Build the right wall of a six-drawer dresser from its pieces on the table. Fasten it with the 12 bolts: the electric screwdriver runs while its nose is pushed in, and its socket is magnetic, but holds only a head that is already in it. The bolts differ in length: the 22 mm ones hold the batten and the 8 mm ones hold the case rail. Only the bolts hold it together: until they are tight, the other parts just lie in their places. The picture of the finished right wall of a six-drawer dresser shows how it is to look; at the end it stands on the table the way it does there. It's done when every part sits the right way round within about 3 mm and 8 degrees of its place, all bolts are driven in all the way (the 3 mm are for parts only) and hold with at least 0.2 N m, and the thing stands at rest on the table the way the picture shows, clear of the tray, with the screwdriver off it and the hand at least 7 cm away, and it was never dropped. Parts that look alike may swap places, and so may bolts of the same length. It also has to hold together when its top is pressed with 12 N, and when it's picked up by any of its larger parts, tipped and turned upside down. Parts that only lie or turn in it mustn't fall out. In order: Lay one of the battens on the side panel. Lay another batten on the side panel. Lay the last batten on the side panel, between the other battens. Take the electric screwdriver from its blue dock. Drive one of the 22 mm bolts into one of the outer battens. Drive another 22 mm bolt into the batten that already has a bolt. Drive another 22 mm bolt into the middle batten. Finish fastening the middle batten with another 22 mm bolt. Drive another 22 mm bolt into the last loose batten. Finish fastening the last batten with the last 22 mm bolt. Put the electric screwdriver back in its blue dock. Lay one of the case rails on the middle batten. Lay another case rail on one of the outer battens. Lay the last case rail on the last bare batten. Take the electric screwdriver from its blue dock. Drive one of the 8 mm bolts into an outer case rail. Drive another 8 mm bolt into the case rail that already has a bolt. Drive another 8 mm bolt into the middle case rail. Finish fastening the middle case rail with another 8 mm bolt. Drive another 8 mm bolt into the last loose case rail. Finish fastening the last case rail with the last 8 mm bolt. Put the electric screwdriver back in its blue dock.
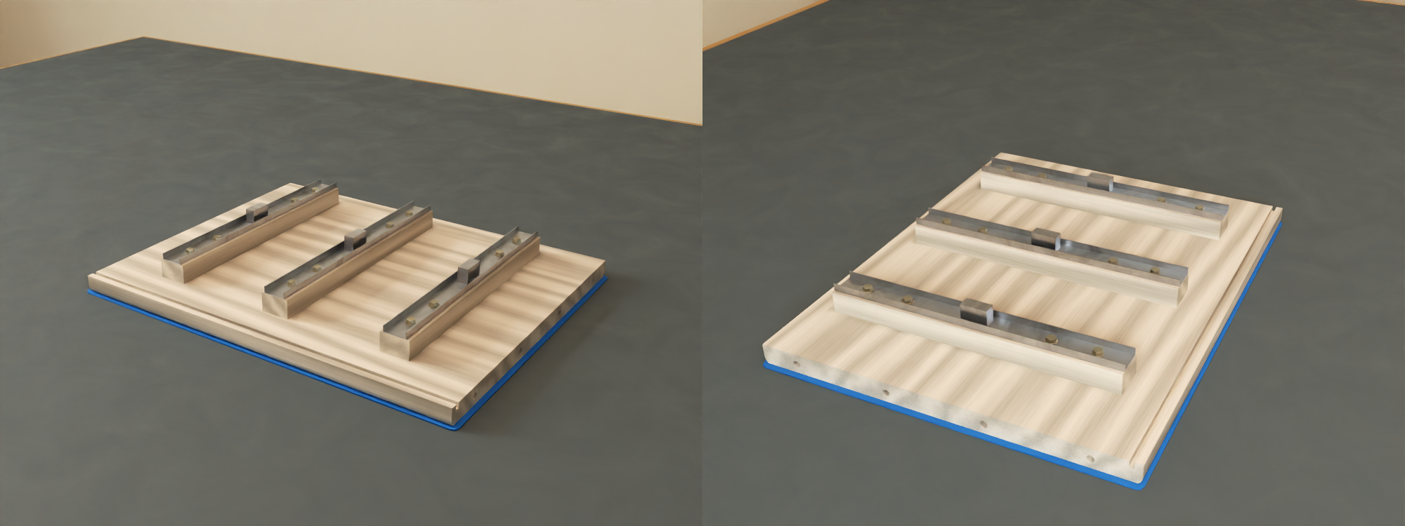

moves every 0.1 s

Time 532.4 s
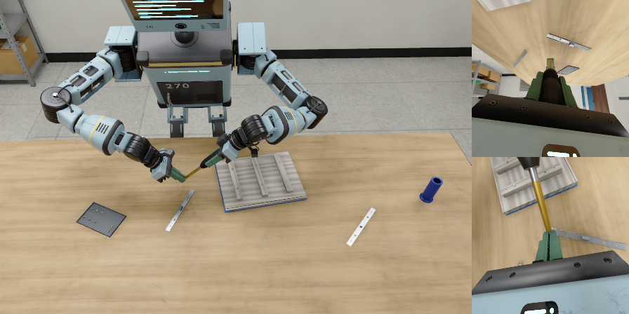C547 R455759465564577502503501400002e351694493 L477734465429570500485484403029e572718514

hold
hold
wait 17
R501500500500500499514
R501500500500500499507
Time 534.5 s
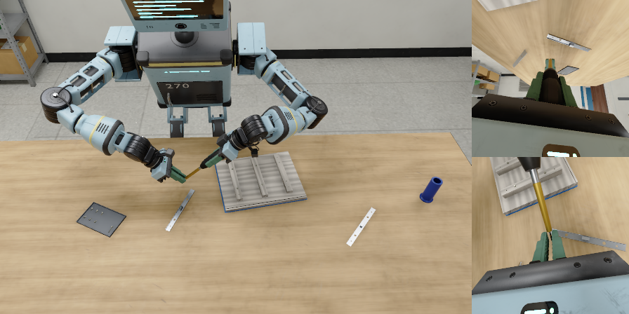C547 R455759465564576502503500400015e351694493 L477734465429571499485484402029e572719514

R500500500
hold
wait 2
R498499500
R491493499499499500500
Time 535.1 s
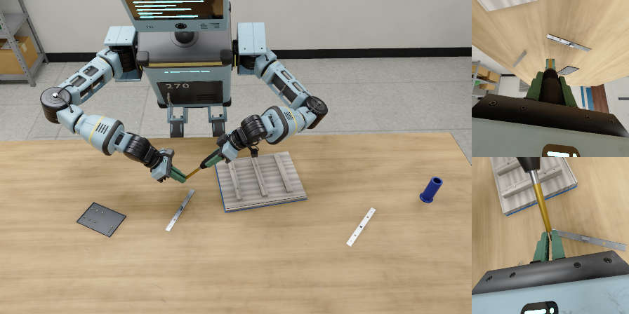C547 R455759465565576502503500400007e351694494 L477734465429571499485484403029e572719514

R482487497498497502500 L501498500499500500500
R472491487494491506500 L508491501498502499500
R465499476490485510500 L516482502497504497500
R461506470488482513500 L525472502494508494500
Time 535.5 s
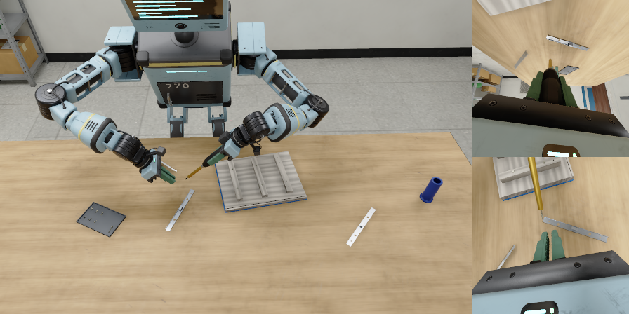C547 R444756459558581503516492402007e346692496 L480731465431572499482481404029e573716515

R459509468488481513500e502495499 L531466502490513490500
R458510468489480513500 L536463502488516488500
R458511470489480513500 L539464503488517487500
R459511470490479514500 L545467503488519486500
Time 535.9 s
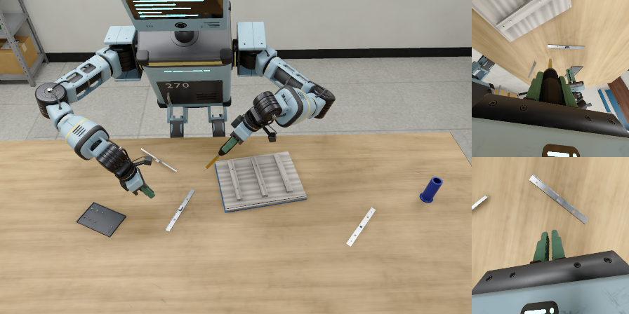C547 R426760446541591503546482413007e347691496 L495716466444583500458471414029e577705514

R460507469491479514500 L548473503488522485500
R461507469493479514500 L553482504488525484500
R461508469494478514500 L556490506489527482500e516476515
R461509470495478513500e517500490 L557502506490528482500e519474521
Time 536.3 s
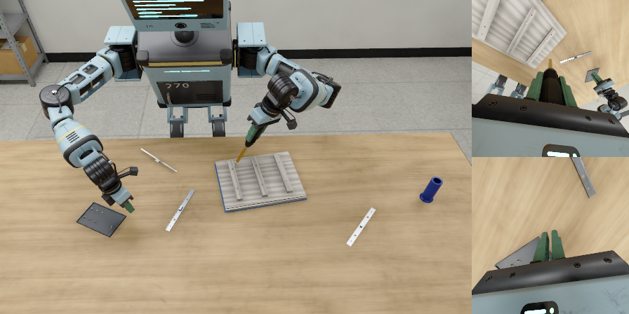C547 R408764433521598502574486434007e352692493 L517708468465594501424472441029e582695518

R461509470496478513500 L556512505492528482500e519481524
R465507473496480512500 L552521502494526484500e515490521
R471508478497484510500 L547528501497524485500
R480507484498489507500 L539528501498521487500
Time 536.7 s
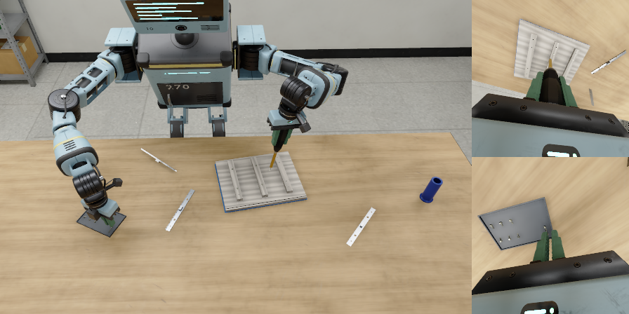C547 R393768422504600501591497459007e359693489 L540717470489599501403489477029e589691527

R488509491499494505500 L531526502499517490500
R494507497500497503500 L522522502499512493500
L513516501499507496500
R501500500 L505509501500504498500
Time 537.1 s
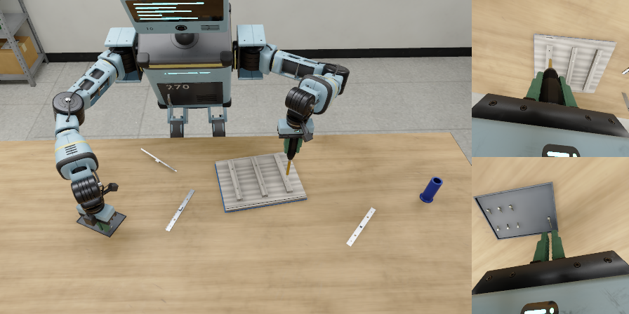C547 R390770420499600501594501465007e362695488 L550726470500600500400500496029e591694532

L501502500500501499500
L499499500
hold
hold
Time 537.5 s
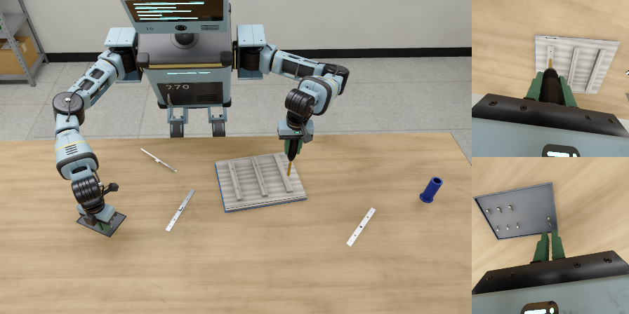C547 R390770420499600501593501464007e362695488 L550727470501600500400501497029e591694532

hold
hold
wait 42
R500502502500501500500 L500501501
R502508506500503499500 L500506505
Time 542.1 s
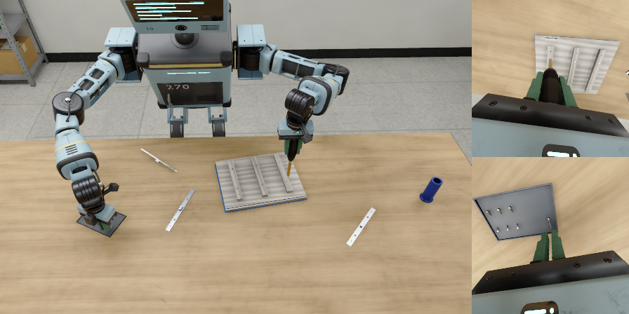C547 R390771420499600501593501463007e361695488 L550728471501600500400501497029e592694532

R503514509499505499500 L500511508
R503514508500504500500 L501511506
R501510504500502500500 L501508503
R501505501500501500500 L500505501
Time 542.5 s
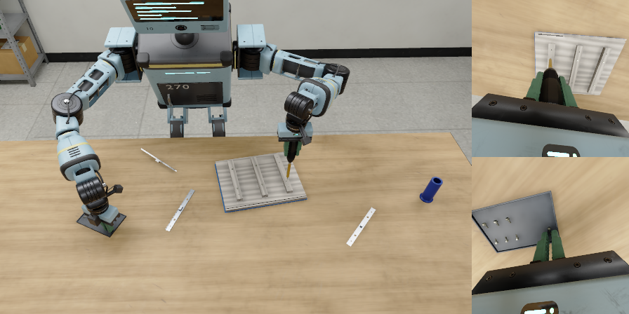C547 R391776423500600500591500459007e359697489 L550732473501600500400501497029e593696535

L499503500e500497501
L499502500
R500500500 L500502500
hold
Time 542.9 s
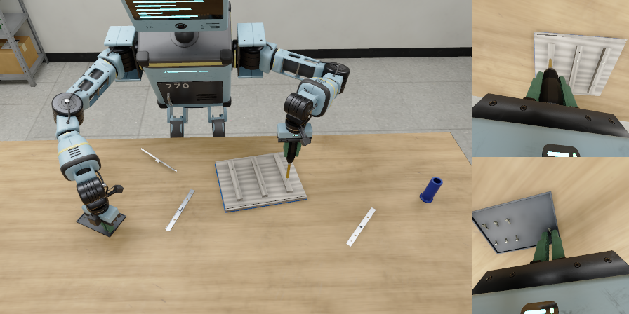C547 R391776423500600501591500459007e360696489 L550733473501600500400501497029e593695535

L500503500
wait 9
L500504500
L499505501
L499505501
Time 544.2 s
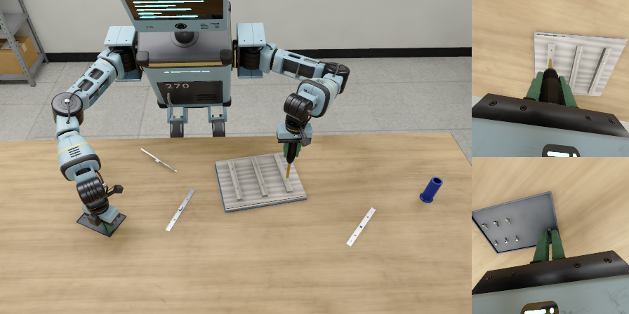C547 R391776423500600500591500459007e360696489 L550733473501600500400501497029e593695535

L499505501
L499505501
L498501500
L499498499
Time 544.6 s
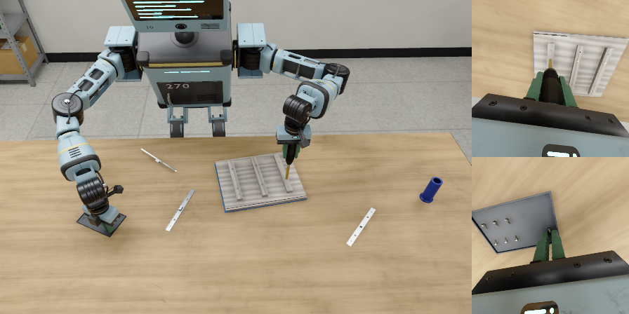C547 R391776423500600501591500459007e360696489 L549735473501600500400501497029e593696535

L499499498
L501499498
L502498498
L502498500
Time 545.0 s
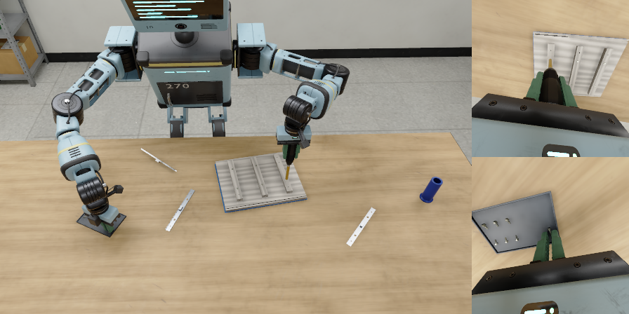C547 R391776423500600500591500459007e360696489 L550735472501600500400501497029e593696535

L502499501
L502499502
L501498502
L499499502
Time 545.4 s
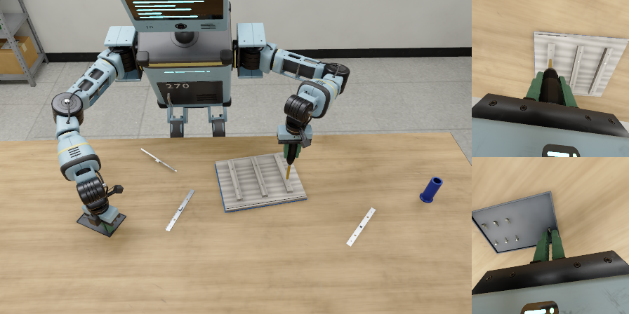C547 R391776423500600500591500459007e360696489 L550735473501600500400501497029e593695536

L498499501
L498499500
L499499499
L500499499
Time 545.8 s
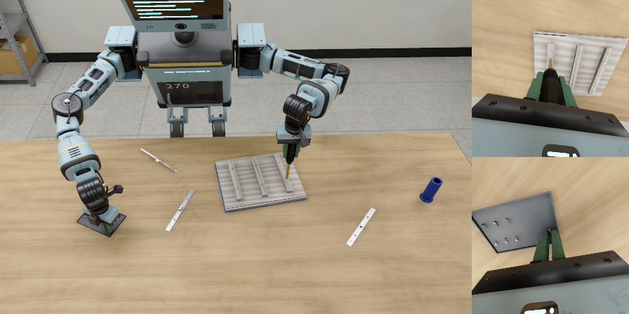C547 R391776423500600500591500459007e360696489 L550735473501600500400501497029e593695535

hold
hold
hold
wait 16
L500500499
